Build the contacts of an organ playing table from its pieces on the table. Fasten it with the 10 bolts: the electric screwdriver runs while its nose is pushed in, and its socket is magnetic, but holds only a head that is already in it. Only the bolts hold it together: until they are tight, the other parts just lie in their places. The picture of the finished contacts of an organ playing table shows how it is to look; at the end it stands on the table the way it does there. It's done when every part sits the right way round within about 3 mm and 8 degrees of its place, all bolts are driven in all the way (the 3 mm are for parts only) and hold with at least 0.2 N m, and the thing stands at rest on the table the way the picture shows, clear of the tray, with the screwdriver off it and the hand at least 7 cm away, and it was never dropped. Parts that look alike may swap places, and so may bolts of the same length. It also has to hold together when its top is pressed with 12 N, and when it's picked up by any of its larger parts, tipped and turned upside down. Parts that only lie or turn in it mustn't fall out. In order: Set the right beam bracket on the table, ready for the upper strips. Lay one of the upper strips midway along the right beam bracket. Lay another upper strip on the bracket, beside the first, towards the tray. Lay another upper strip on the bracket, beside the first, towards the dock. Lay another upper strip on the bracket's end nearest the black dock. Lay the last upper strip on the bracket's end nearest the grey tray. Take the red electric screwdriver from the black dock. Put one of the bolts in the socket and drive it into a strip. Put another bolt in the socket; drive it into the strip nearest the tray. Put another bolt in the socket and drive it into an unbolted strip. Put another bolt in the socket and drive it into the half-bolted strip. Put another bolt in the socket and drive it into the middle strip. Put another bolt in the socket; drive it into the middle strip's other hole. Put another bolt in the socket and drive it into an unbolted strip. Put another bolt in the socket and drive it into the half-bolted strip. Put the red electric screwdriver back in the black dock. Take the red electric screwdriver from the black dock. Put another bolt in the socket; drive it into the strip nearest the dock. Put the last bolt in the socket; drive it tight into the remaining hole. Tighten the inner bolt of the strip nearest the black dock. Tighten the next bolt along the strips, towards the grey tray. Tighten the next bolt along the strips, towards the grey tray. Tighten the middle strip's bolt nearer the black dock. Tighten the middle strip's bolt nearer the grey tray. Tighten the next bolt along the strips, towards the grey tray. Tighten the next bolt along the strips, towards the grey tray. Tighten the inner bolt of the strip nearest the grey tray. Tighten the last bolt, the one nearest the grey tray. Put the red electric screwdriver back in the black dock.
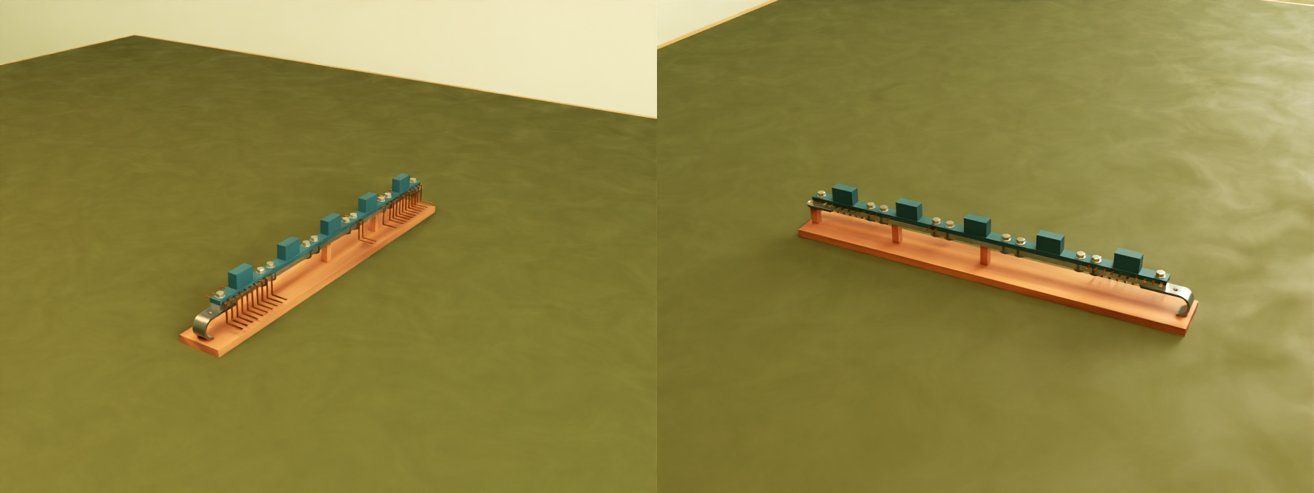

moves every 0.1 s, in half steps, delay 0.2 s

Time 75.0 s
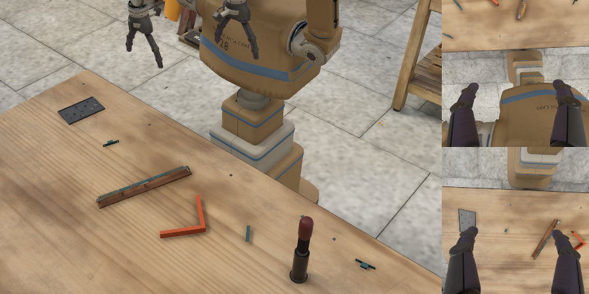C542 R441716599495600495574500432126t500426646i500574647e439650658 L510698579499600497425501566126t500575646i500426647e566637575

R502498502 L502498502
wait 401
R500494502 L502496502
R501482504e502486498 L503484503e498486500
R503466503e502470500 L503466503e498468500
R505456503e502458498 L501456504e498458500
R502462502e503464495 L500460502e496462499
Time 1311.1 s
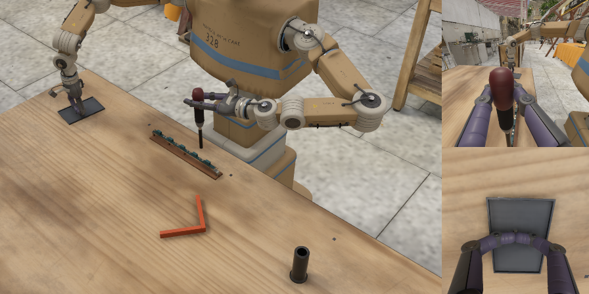C542 R365791631505600504439500579000t500492630i500506631e394696667 L481724559417509555555495583014t500493651i500462657e598714524

Lt503448457i497562483
Lt503449458i497562484
Lt503449458i497562484
Lt503449459i497562484
Lt503448457i497563484
Lt503449459i497563483
R501494504 Lt503448457i497564483
R500488502 Lt503449458i497564483
R504482501500506498500 Lt503448457i497563483
R510476500497516497500 Lt503449458i497563483
R518476496494534491500 Lt503449458i497563483
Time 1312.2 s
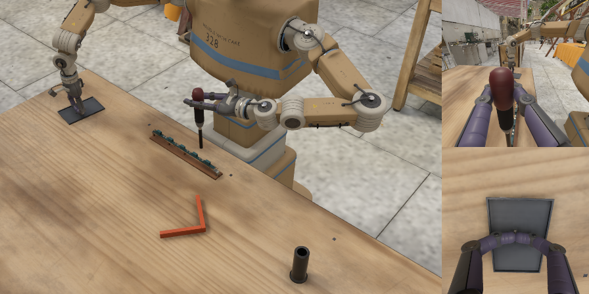C542 R365790631505600504439500579000t500493631i500506631e394696667 L480724559417509555555495583014t500493651i500462657e598714524

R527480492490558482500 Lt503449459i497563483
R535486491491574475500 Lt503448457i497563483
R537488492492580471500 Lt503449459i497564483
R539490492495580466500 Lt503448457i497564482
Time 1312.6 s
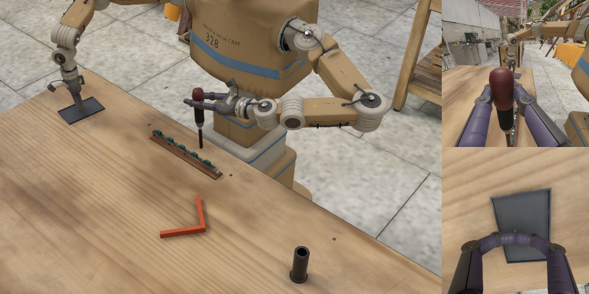C542 R369786630512599498460507592000t500493631i500506631e394695670 L481724559417509555555495583015t500493651i500462657e598714524

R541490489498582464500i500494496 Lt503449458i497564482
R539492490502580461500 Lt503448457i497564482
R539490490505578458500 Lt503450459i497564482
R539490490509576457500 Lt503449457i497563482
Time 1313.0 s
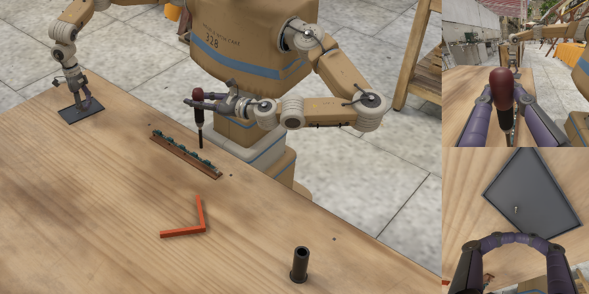C542 R380784627528594482520513597000t500494630i500505631e393699676 L480724559417509555555495583014t500493651i500462657e598714524

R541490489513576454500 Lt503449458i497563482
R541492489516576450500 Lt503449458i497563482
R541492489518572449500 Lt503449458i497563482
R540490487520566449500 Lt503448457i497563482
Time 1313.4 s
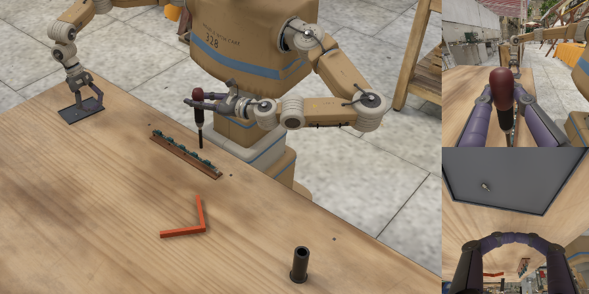C542 R389782622541585468570493571000t500494630i500505631e392705680 L480724559417509555555495583013t500493650i500463657e598714524

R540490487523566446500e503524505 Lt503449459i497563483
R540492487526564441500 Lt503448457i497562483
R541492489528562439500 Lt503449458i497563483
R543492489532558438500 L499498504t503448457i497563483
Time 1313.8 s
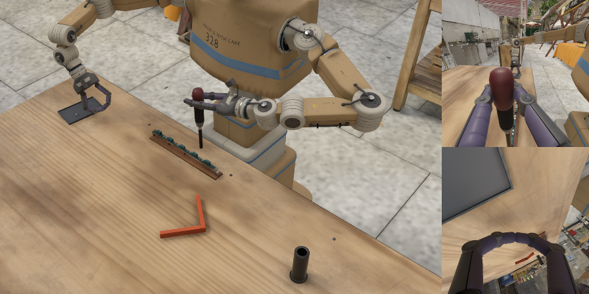C542 R397779617551573456586456526000t500494630i500505631e393710683 L480724559417509555555495583014t500493651i500463657e598714524

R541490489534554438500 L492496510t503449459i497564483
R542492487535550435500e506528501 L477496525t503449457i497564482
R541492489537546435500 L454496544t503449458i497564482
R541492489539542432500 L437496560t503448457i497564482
